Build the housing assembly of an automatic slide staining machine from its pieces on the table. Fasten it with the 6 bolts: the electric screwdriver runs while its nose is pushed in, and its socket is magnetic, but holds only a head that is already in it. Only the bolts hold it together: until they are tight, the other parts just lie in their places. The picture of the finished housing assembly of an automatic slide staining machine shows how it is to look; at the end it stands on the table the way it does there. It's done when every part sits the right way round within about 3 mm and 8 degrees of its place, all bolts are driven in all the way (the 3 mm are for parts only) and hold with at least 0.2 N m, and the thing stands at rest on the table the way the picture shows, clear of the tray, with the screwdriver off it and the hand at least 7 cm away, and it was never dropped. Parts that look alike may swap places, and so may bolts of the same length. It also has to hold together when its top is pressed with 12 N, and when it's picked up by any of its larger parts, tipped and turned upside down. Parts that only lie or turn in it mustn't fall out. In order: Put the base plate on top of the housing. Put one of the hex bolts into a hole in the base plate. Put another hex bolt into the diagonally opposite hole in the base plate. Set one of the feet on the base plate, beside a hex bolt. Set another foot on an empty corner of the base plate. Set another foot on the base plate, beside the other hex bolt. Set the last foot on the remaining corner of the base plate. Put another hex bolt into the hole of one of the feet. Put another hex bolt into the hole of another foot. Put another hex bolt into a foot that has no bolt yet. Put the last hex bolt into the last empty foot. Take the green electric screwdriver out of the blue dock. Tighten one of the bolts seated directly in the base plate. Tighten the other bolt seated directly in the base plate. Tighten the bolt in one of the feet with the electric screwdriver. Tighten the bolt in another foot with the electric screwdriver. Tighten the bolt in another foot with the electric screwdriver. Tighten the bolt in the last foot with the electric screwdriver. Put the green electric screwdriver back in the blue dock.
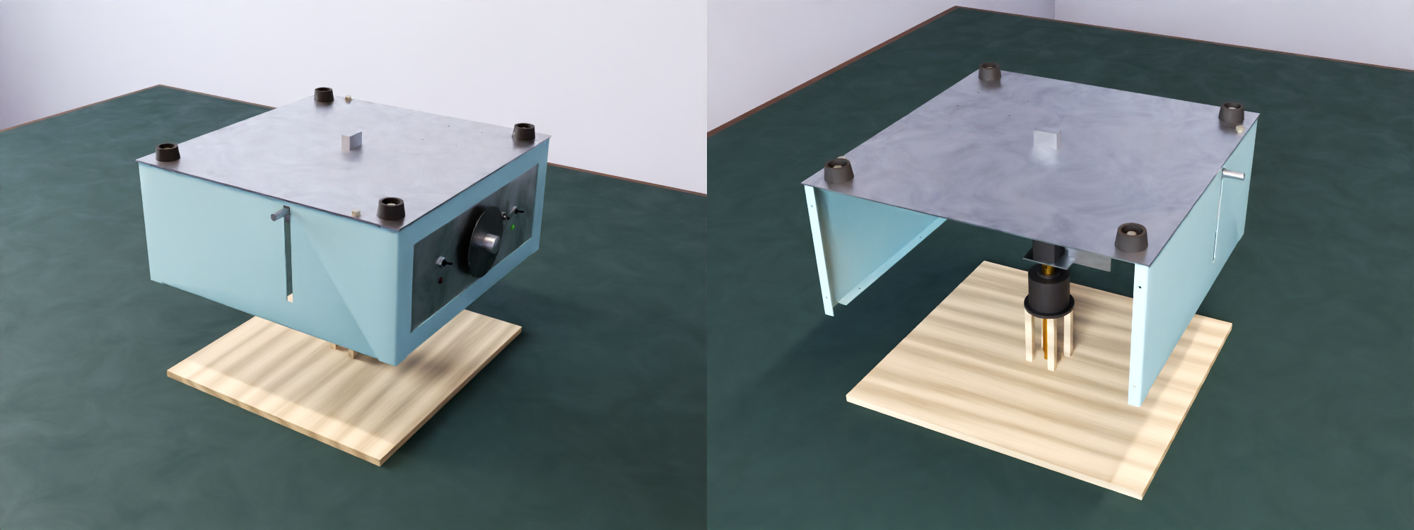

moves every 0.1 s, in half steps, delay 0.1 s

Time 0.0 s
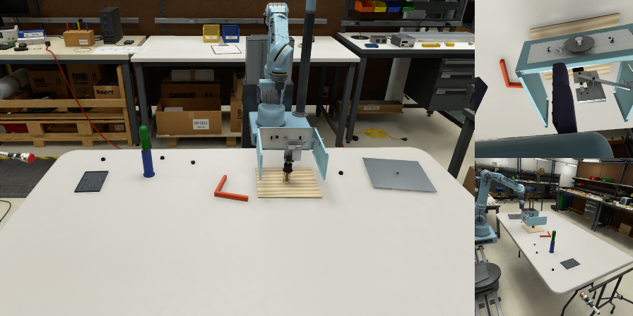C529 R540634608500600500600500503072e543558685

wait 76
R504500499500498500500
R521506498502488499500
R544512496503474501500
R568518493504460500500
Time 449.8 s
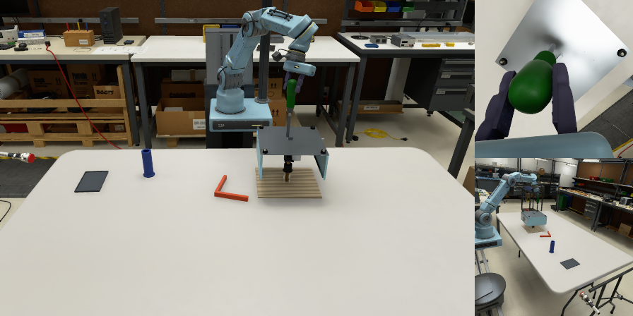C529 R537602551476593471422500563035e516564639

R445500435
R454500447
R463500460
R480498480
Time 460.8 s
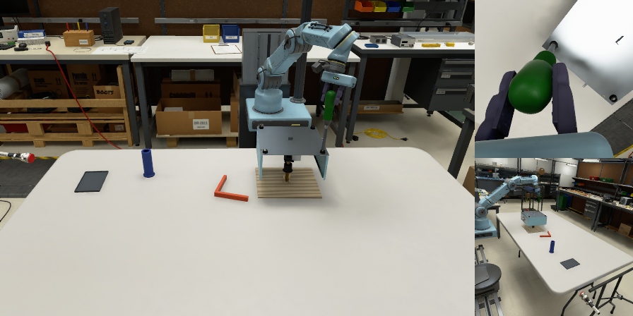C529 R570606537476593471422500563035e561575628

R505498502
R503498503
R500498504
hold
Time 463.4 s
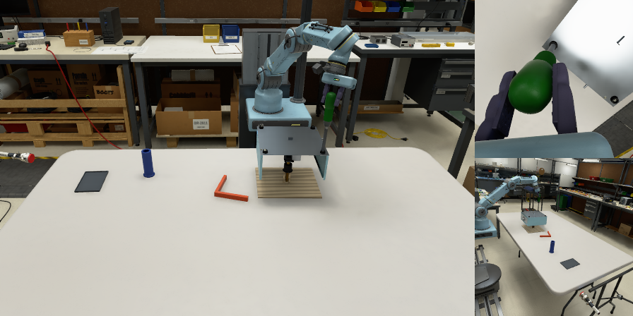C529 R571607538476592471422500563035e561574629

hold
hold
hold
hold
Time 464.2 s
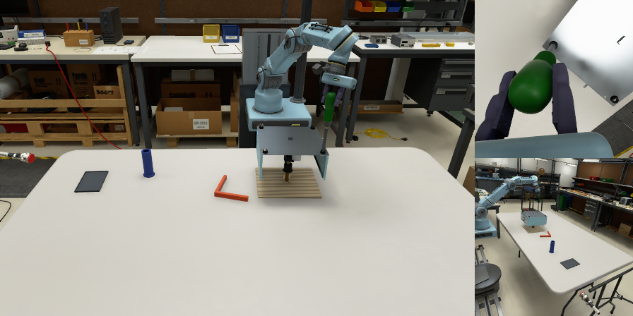C529 R570607538476593471422500563035e561574629

hold
hold
hold
hold
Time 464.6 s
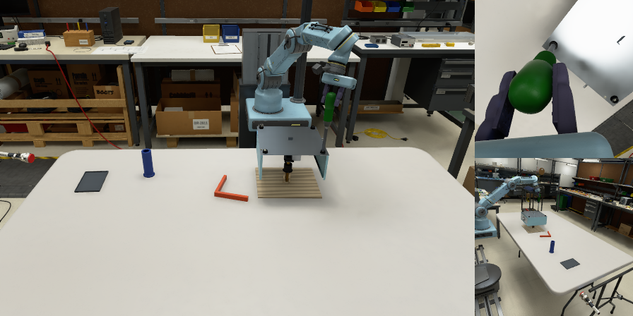C529 R570607538476593471422500563035e561574629

hold
hold
Re509500501
hold
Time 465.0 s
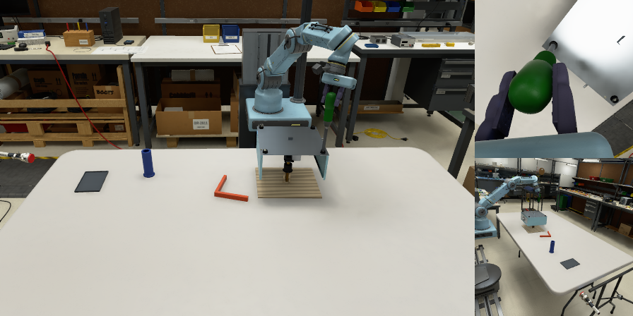C529 R570607538476593471422500563035e561574629

R501502497
R500498496
R500500494
R502502493
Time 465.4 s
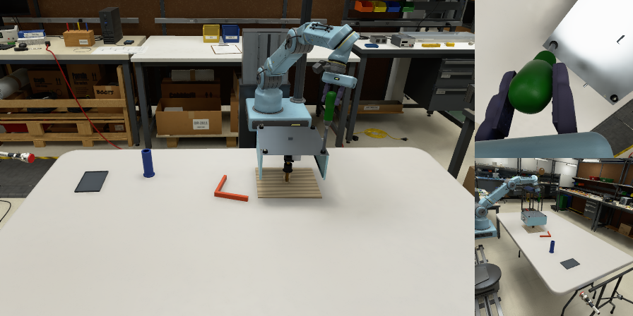C529 R571607537476593471422500563035e562575629

R504500499
R503502503
R500502506
R495502504
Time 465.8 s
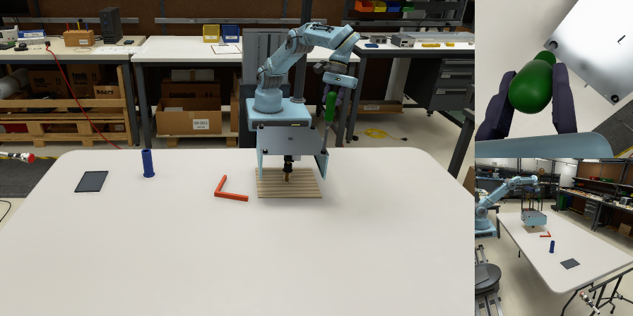C529 R571607538476592470422500563035e562574630

R493502498
R494502496
R500502494
R502502495
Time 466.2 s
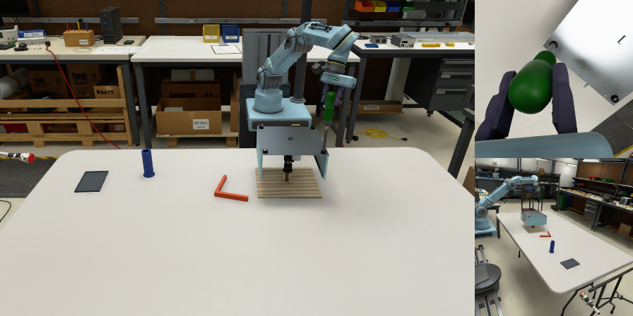C529 R570607537477593471422500563035e562575629

R504502499
R503502501
R499504503
R496504501
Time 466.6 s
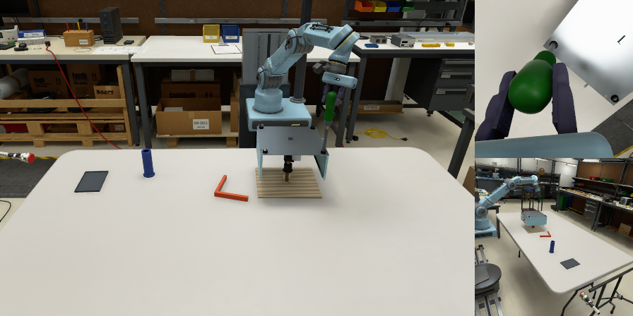C529 R571607537476593471422500563035e562574629

R496504500
R497504497
hold
R501504497
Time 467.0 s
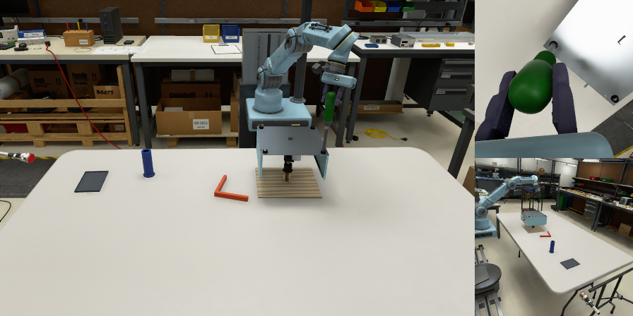C529 R570607537477593471422500563035e562574629

hold
R500504500
hold
hold
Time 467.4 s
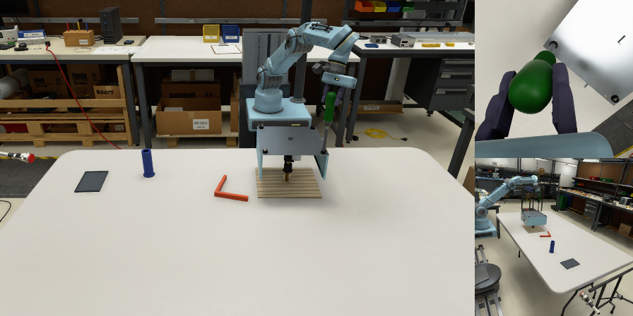C529 R571607537477593471422500563035e562574630

hold
hold
hold
hold
hold
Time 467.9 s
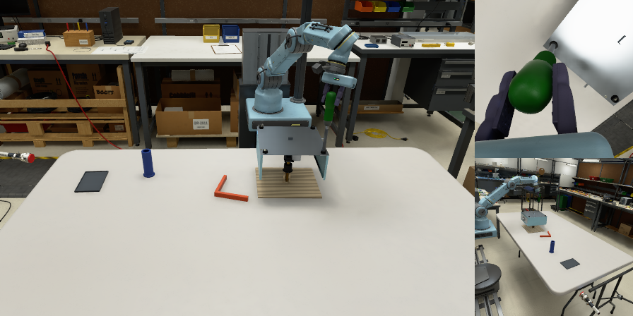C529 R571607537477593471422500563035e562574629

R497508499
R497510499
R497510499
hold
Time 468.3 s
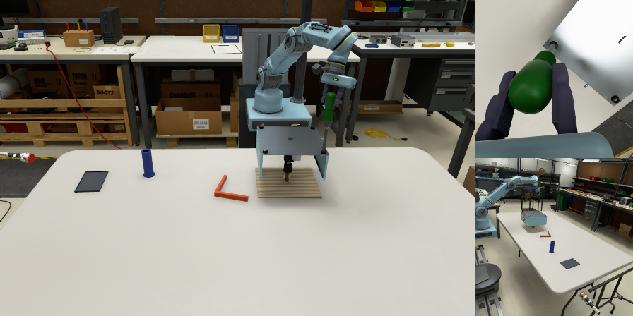C529 R570607537477593471422501563035e561574630

R499508496
hold
R499508498
R500508500
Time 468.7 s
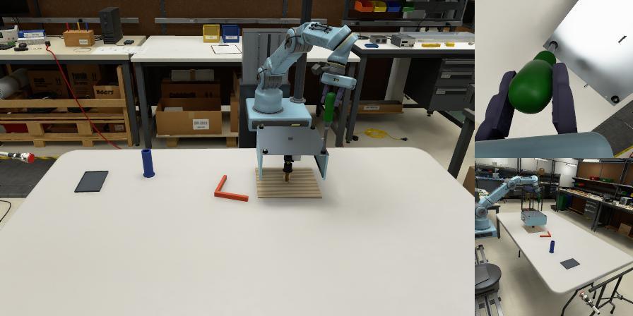C529 R570608537477593471422501563035e562574630

R498508501
hold
R497508497
hold
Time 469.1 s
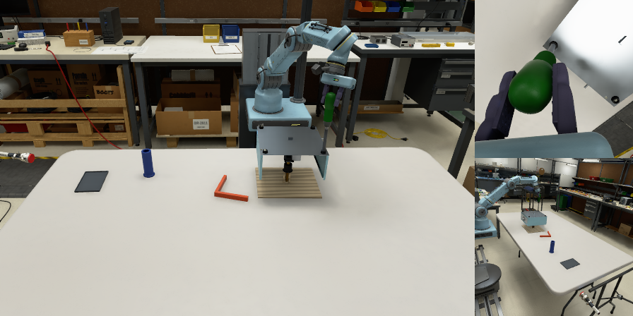C529 R570608537477593471422501563035e561574630

hold
R499508498
hold
hold
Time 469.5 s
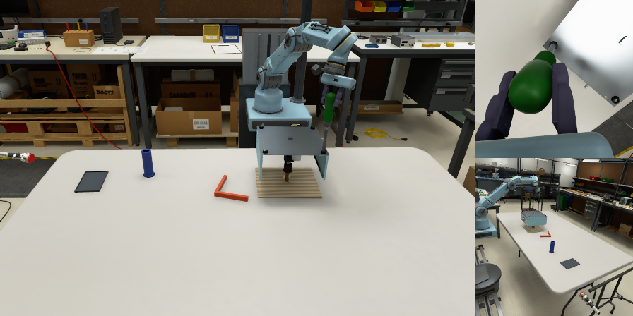C529 R570608537477593471422501563035e561574630

hold
R499508498
hold
R499508498
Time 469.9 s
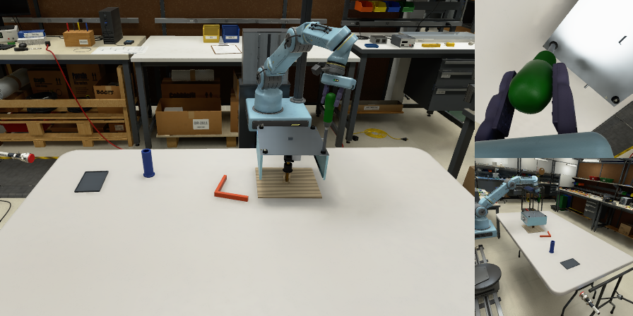C529 R570608537477593471422501563035e561574630

hold
hold
R497508499
hold
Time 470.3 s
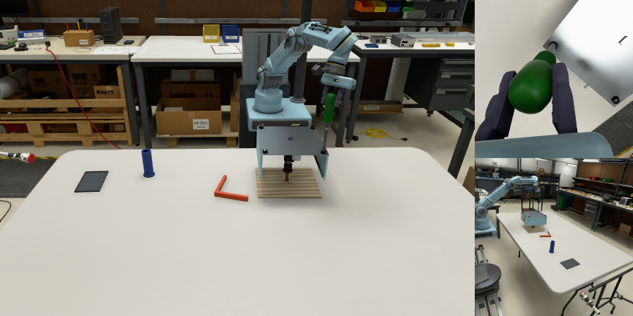C529 R570608537477593471422501563035e561574630

hold
hold
hold
R499508498
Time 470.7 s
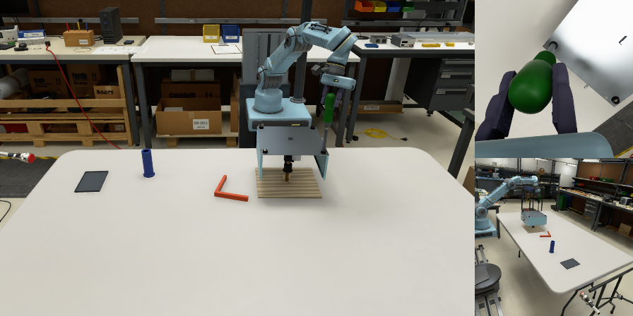C529 R570608537477593471422501563035e561574630

R499510498
hold
hold
hold
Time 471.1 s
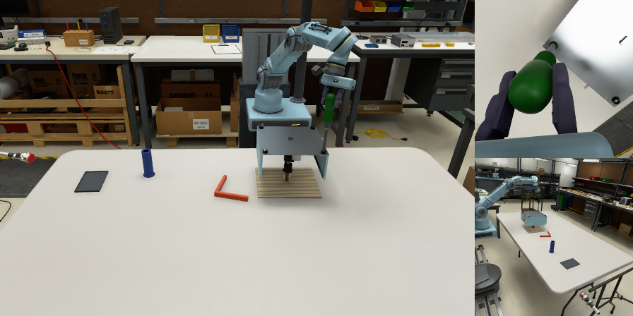C529 R570608537477593471422501563035e561574630

R499510498
hold
hold
hold
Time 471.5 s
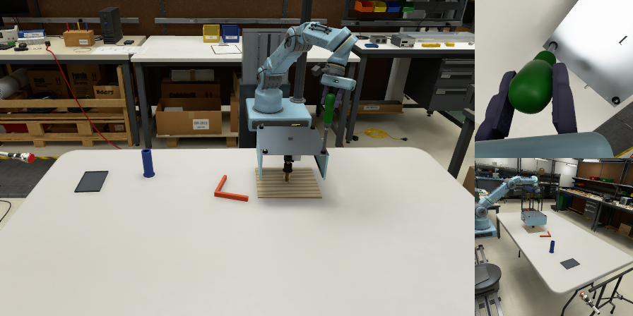C529 R570609537477593471422501563035e561574630

hold
R497510499
hold
hold
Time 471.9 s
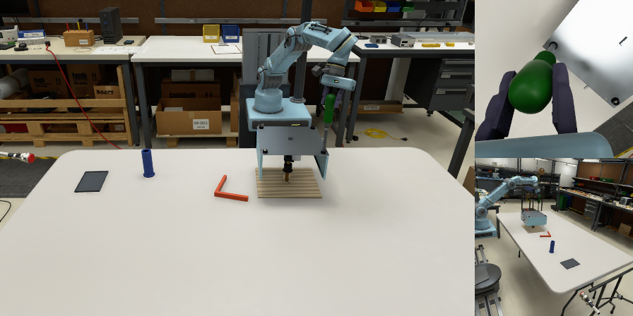C529 R570609537477593470422501562035e561573630

R499510498
hold
hold
hold
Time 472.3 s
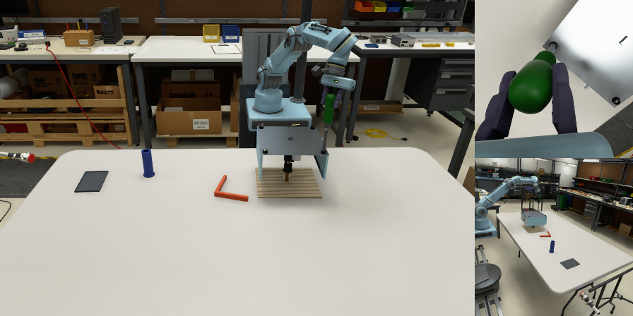C529 R570609537477593470422501563035e561573630

hold
hold
hold
hold
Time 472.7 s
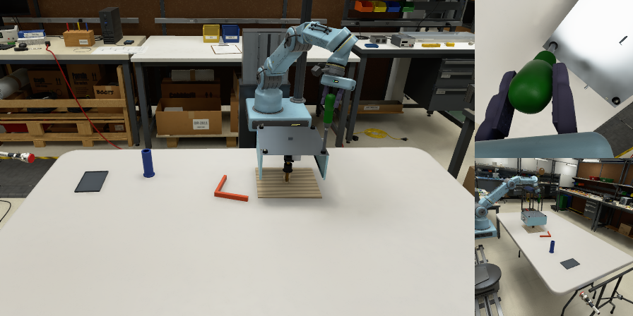C529 R570609537477593470422501563035e561573630

hold
hold
hold
hold
hold
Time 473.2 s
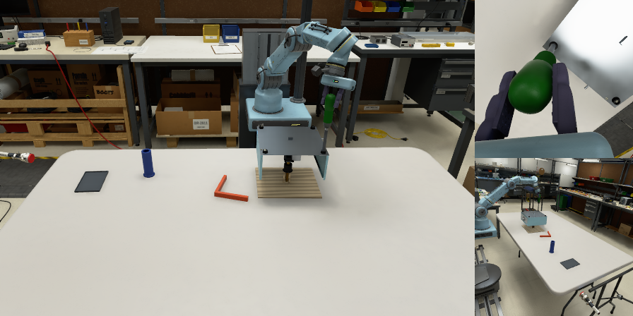C529 R570609537477593470422501563035e561573630

hold
hold
hold
hold
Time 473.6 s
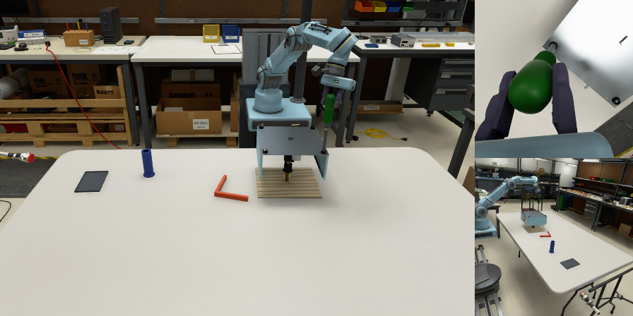C529 R570609537477593470422501563035e561573630

hold
hold
hold
hold
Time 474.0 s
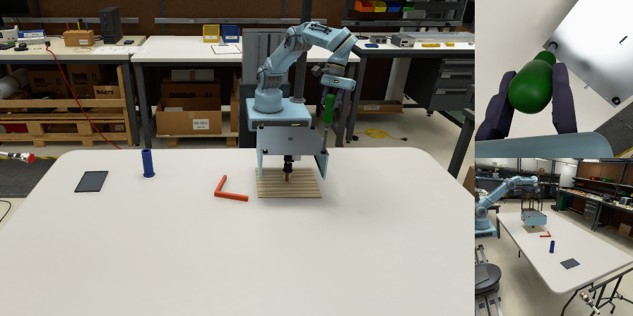C529 R570609537477593470422501563035e561573630

hold
hold
hold
hold
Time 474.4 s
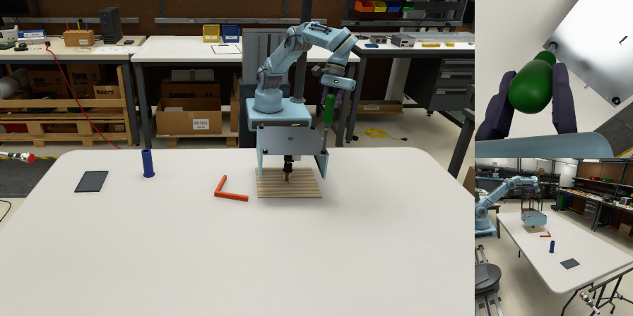C529 R570609537477593470422501563035e561573630

hold
hold
hold
hold
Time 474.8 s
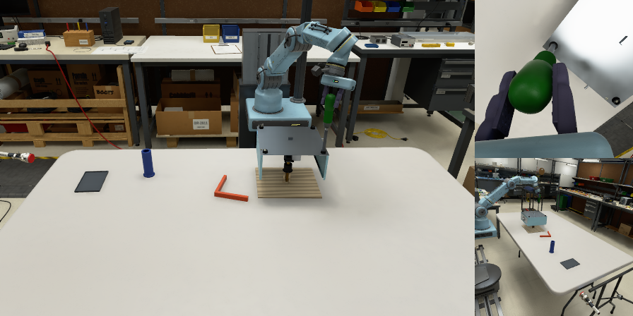C529 R570609537477593470422501563035e561573630

hold
hold
hold
hold
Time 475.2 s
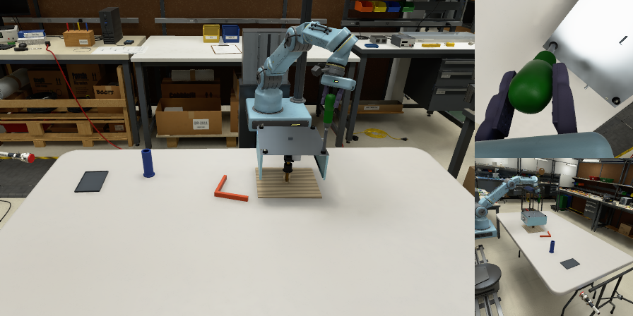C529 R570609537477593470422501563035e561573630

R497500499
R497486497
R497480499
R496476501
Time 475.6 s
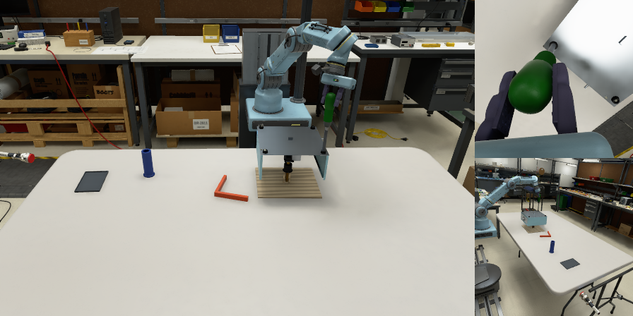C529 R570608537477593471422500563035e562575629

R488476502499502503500
R476482498500506500500
R451488500500510500500
R428490502498514501500
